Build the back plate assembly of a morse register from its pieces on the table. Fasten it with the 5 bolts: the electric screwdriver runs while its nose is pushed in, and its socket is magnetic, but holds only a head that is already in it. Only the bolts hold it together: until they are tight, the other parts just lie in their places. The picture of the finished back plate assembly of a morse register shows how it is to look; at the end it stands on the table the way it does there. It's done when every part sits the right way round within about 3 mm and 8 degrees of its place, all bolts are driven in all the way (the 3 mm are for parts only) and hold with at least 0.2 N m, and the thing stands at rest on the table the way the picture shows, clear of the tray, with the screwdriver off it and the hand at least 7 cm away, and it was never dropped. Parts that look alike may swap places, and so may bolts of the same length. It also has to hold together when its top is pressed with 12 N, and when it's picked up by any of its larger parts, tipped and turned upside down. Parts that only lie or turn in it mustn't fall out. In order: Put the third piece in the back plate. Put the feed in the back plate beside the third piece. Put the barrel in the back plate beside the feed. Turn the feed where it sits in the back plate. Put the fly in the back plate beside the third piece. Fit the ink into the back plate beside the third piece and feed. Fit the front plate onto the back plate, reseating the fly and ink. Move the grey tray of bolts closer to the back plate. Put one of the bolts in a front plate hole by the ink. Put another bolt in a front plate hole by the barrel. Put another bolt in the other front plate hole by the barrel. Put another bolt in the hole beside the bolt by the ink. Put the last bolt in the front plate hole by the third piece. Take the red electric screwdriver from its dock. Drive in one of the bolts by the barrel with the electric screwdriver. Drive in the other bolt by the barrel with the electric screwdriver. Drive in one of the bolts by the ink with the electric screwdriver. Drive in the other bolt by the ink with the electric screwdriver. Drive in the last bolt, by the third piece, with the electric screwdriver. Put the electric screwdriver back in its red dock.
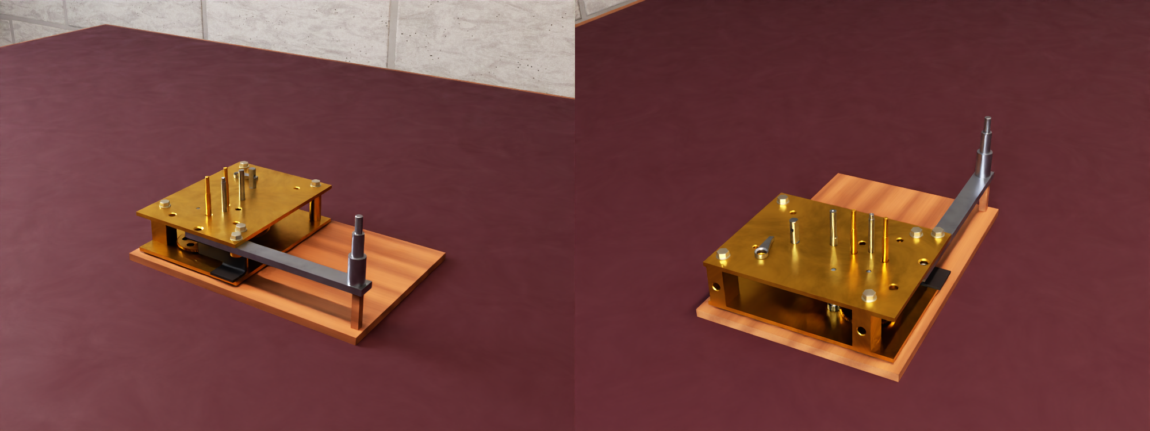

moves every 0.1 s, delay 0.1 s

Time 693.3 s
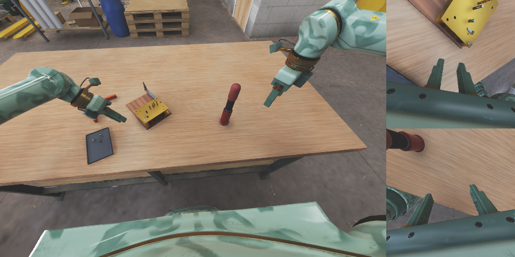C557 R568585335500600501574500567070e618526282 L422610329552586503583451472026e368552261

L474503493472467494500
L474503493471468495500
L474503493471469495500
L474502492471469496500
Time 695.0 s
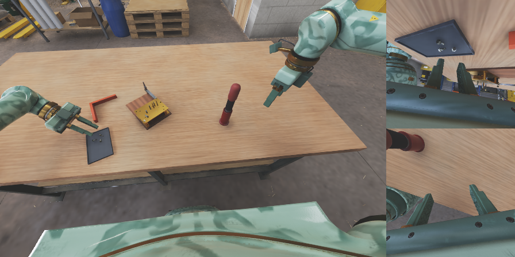C557 R568585335500600501574500567070e618526282 L392618321571568484523500597026e372559264

hold
hold
hold
hold
hold
hold
hold
hold
L500500500
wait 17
L500499499500500500491
L501500499500501501500e500504499
L501502500501502502500
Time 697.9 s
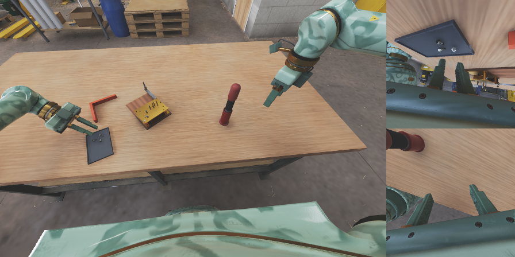C557 R568585335500600501574500567070e618526282 L392618321571568484523500597017e372559264

L503506500501504504500
L504508499502505505500e503505501
L505510499502506506500
L505512498502506506500
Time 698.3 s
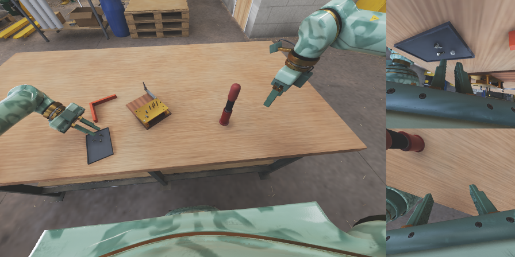C557 R568586335500600501574500567070e618526282 L394621321566573481529499596017e373561264

L504511499501505505500
L502508499501503503500
L500505499
L500503499
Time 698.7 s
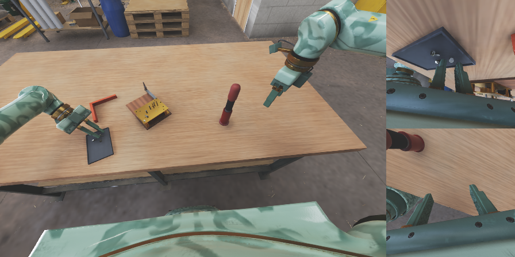C557 R568586335500600501574500567070e618526282 L395625321560577478535499594017e374563265

L500502500
hold
hold
L500499499500501500483
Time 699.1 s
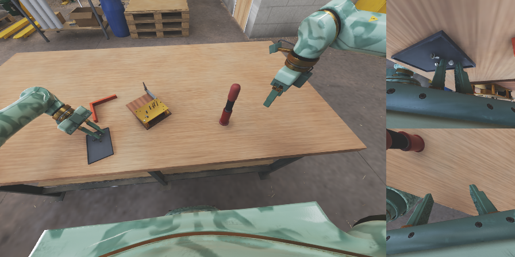C557 R568586335500600501574500567070e618526282 L395626321560577478535499594017e374563265

hold
hold
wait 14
L500499500
L500495500
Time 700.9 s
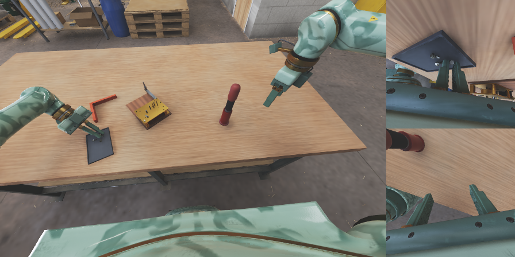C557 R568586335500600501574500567070e618526282 L395626321560577478536499593008e374563265

L501490501502501500500
L504486503507506500500
L508484506513511499500
L514485510519517498500
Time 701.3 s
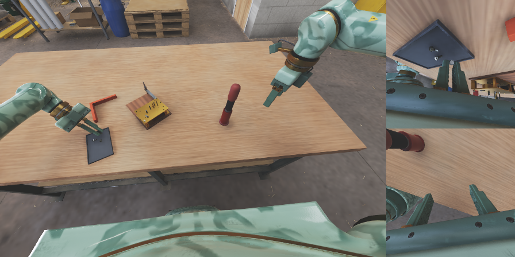C557 R568586335500600501574500567070e618526282 L396622322558579480541493591008e373562264

L517488513524522498500
L519491515528526499500
L520492516529528500500
L520493516529529501500
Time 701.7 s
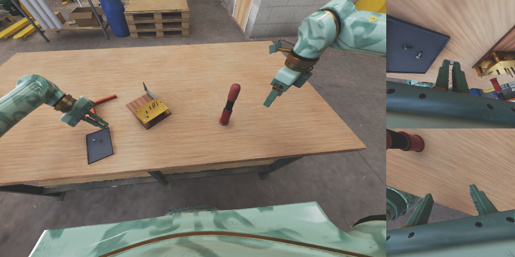C557 R568586335500600501574500567070e618526282 L403617328555583490568463564008e372562262

L521493516529529502500
L521493516528530503500
L521492516528530505500
L520492516527530506500
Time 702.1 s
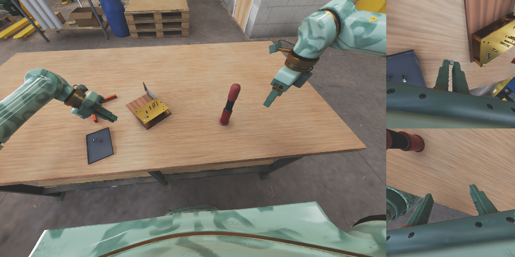C557 R568586335500600501574500567070e618526282 L412614335550587503586450509008e373565262

L520492516526531507500
L520493516526531509500
L521493516525531510500
L520494515523530511500
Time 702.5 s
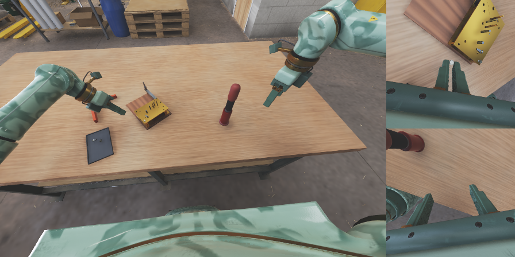C557 R568586335500600501574500567070e618526282 L421611342544589515582467453008e376568264

L518496514521527510500
L514501511517522508500
L510506508512516507500
L506509504507509504500
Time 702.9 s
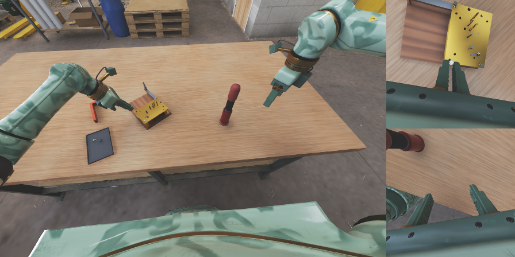C557 R568586335500600501574500567070e618526282 L428611348539589525561495421008e380571267

L502510501503504502500
L500507500
L500503500
L500501499
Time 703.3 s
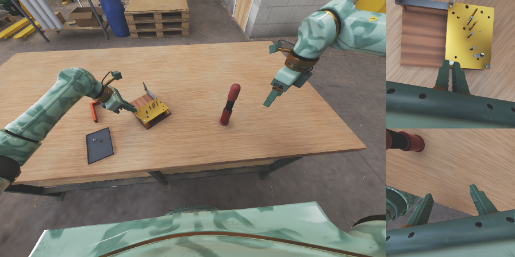C557 R568586335500600501574500567070e618526282 L429615349538589526556500417008e382574267

L500500499
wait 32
L500501500501501500500
L500502499501502501500
L500503499501502501500
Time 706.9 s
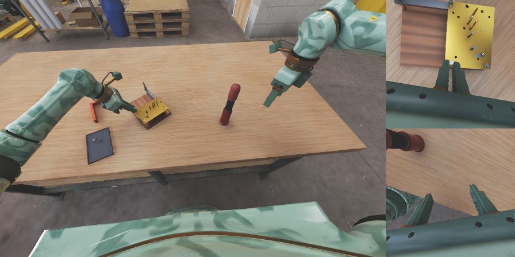C557 R568586335500600501574500567070e618526282 L429615349538589526556501417008e382574267

L500503499501502501500
L500502500
hold
hold
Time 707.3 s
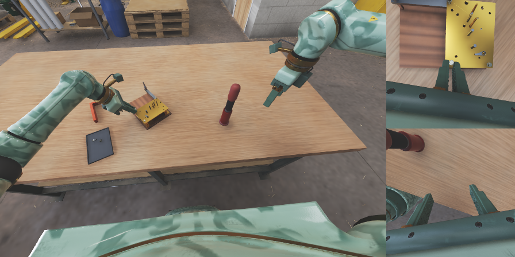C557 R568586335500600501574500567070e618526282 L429616348538589526553502416008e382575267

hold
hold
hold
hold
hold
L500500499
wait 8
L500500500
L500502500
L501503499
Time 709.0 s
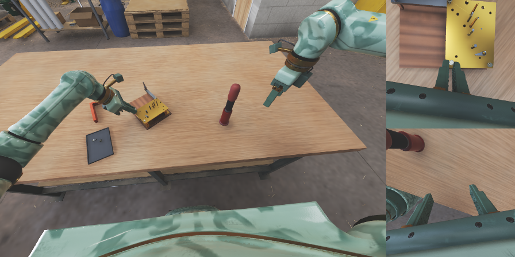C557 R568586335500600501574500567070e618526282 L429617349538589526554502416008e382575267

hold
hold
L500499500
hold
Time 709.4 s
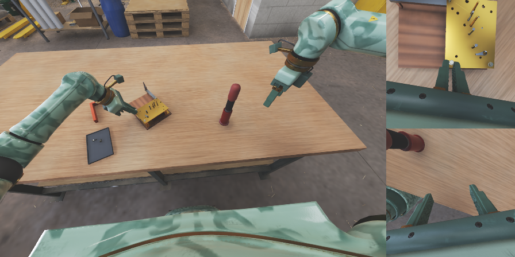C557 R568586335500600501574500567070e618526282 L429617348538589527554503416008e382575267

hold
hold
hold
hold
